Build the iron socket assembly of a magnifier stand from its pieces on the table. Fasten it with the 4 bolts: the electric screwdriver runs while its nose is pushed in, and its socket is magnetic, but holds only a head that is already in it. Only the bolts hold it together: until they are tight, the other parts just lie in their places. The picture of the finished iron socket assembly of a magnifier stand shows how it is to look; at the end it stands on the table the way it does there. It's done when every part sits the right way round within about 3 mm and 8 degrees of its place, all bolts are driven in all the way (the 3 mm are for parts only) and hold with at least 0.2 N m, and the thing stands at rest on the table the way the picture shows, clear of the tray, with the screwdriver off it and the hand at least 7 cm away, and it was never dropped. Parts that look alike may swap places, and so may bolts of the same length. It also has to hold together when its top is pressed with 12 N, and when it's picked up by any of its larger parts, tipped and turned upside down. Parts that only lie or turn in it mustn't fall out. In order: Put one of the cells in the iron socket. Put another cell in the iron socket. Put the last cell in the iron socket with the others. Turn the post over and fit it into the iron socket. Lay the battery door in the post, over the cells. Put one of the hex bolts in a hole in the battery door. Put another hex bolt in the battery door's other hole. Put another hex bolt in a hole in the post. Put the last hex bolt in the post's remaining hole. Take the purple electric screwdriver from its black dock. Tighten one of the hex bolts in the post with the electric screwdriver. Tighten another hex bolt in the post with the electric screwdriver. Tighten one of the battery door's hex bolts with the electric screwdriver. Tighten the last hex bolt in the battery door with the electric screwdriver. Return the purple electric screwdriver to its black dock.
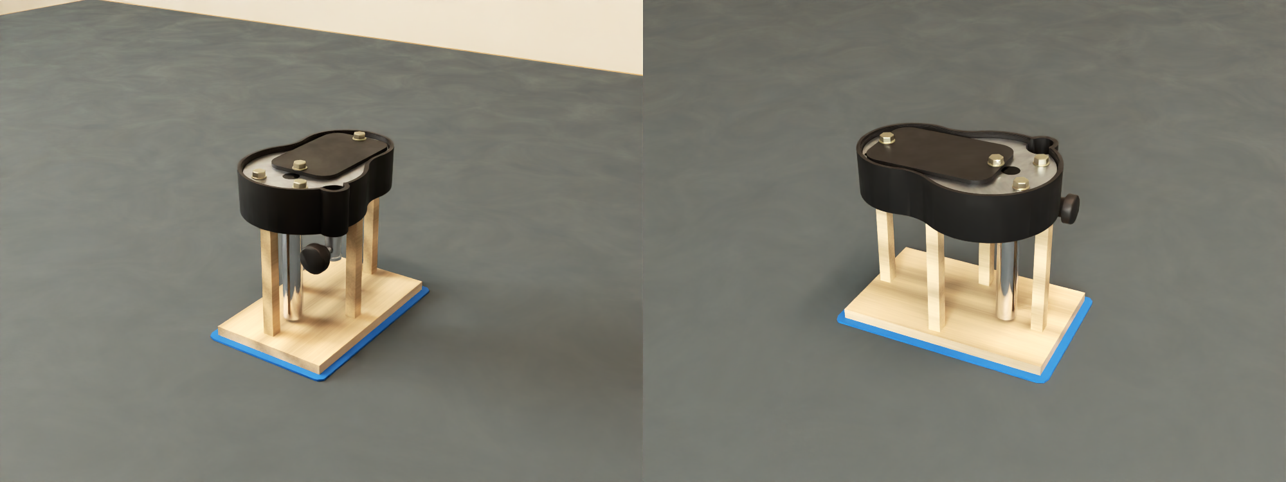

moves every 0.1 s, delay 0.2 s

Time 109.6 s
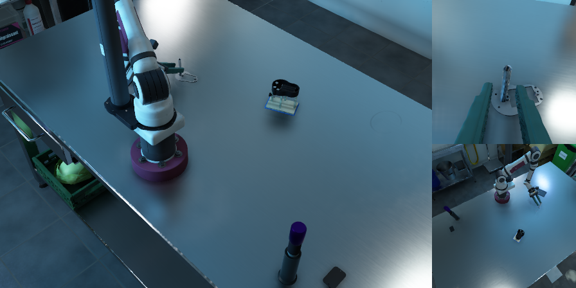C547 R471768592553550568579500438030

R501501501
hold
R500500500500499500470
hold
R500500500500500500500
hold
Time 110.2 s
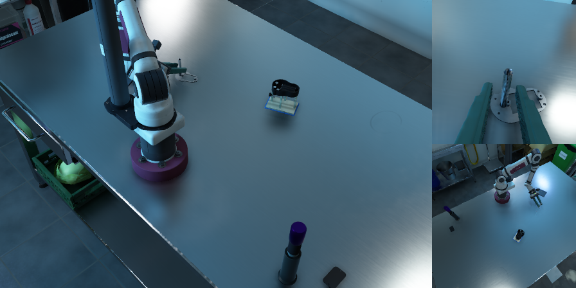C547 R472770594553550568579500438030

hold
hold
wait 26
R500496500
R500484500
R500473501501502502500
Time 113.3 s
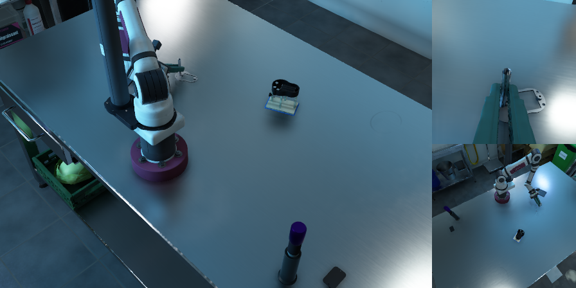C547 R472770594553550568579500439009

R500470502505508508500
R501475503509514514500
R502485503511519518500
R502493504512521520500
R501497504513522520500
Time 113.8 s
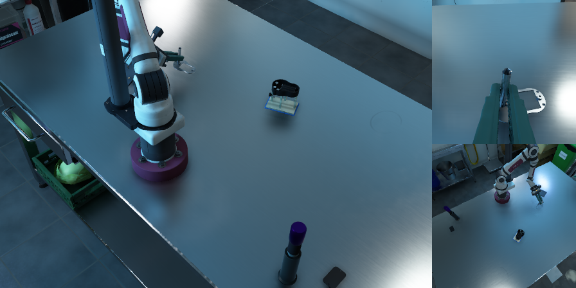C547 R472757594555553565568517429009

R501498504514523519500
R502499504514523518500
R502499504514523518500
R502499504514524517500
R502500505514524516500
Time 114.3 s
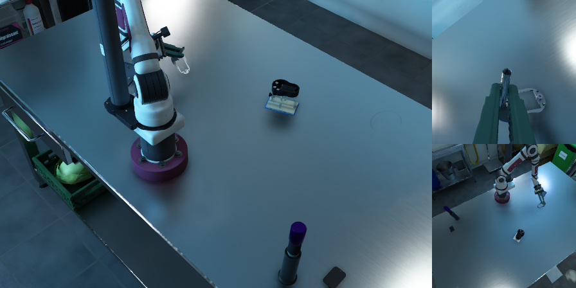C547 R473756597560559555523553418009

R502500505515524515500
R502500505515525515500
R501501505515525514500
R501502504516525513500
R502502504516526512500
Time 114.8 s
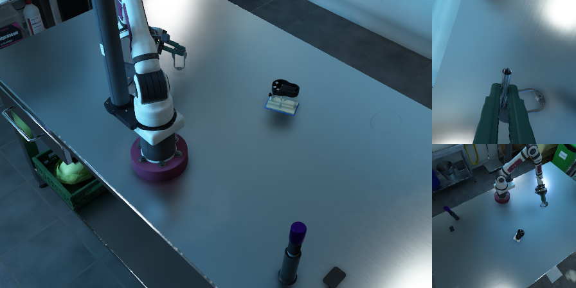C547 R474756599564564542470572437009

R502501505516526511500
R502502504516526510500
R502503503516526509500
R502503503517526508500
R501504504517526507500
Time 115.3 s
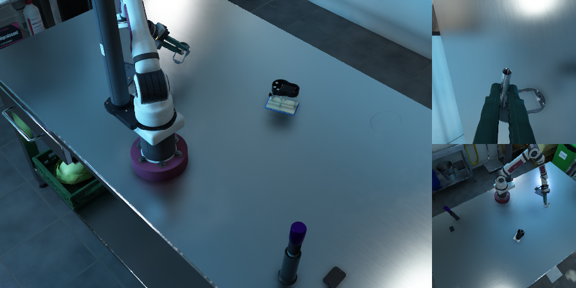C547 R475757602568567530434574484009

R501504505517526506500
R501504505518527506500
R501504505518527505500
R502505505518526504500
R502506504518526503500
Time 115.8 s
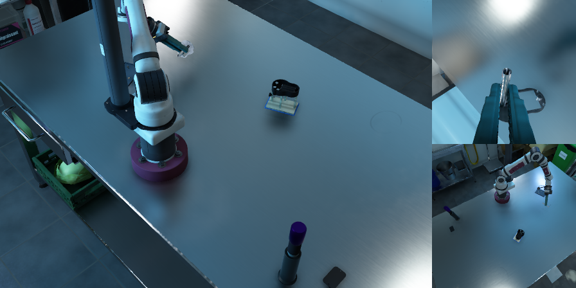C547 R476759604571568518430563534009

R502506504519527502500
R502506504519527501500
R502507504518526500500
R501507505519526499500
R501507506519526498500
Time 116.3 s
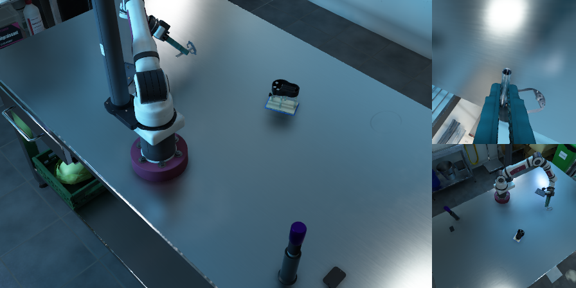C547 R477762606573568504458540581009

R502507505519526497500
R502508504519525496500
R501511503517522495500
R501514502514518496500
R501516501509511498500
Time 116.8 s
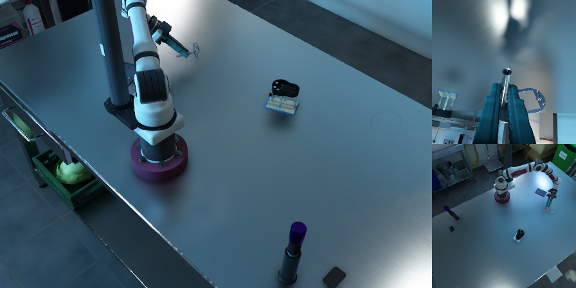C547 R478767609575566490508505600009

R500515500504505499500
R500509500
hold
hold
hold
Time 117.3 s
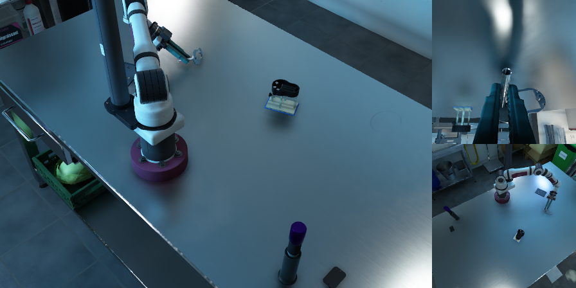C547 R478773609575565486523494597009

hold
R500501500
R499502500
R499502500
R500502500
R501502500
R500503500
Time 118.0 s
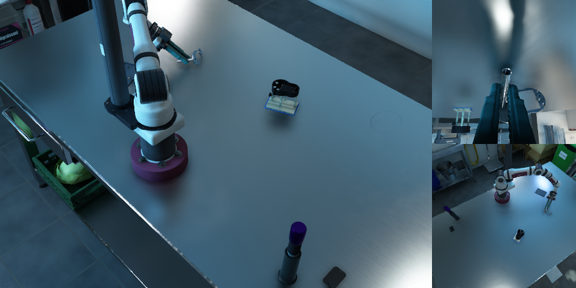C547 R478774609575565486523494597009

hold
R500500500
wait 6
R500500500500500500515
hold
hold
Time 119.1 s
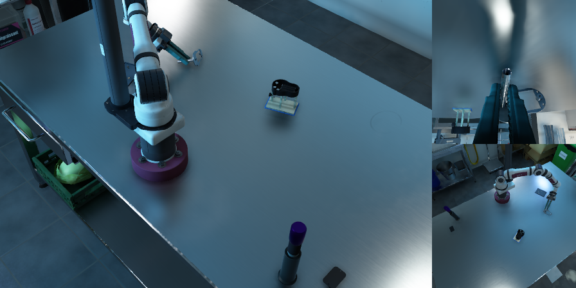C547 R478774609575565487523494597009

hold
hold
hold
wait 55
R498498500
R490490501
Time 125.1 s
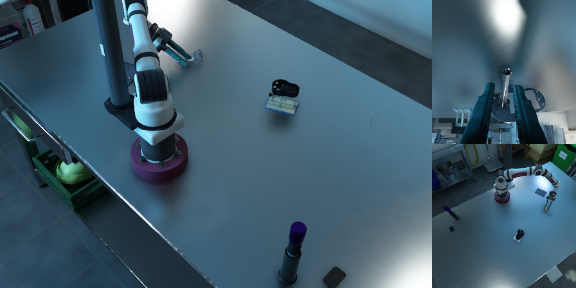C547 R478774609575565487523494597024

R486482502501501502518
R493475501502501510500
R504472498504501518500
R511478497505502525500
R514486497506503530500
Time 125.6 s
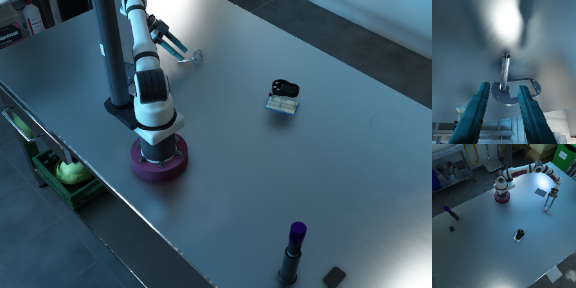C547 R475766609569572488524494597042

R514492497505504531500
R513494497505503532500
R513496497505503532500
R512497498505503531500
R512499498505503531500
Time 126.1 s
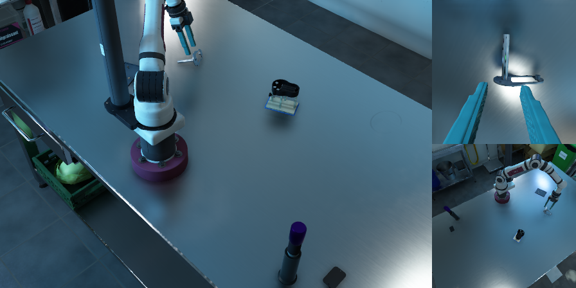C547 R482760608521598494531500595042

R512500497505504531500
R512503497504503532500
R512505498504503532500
R511507498504503531500
R509508498504502527500
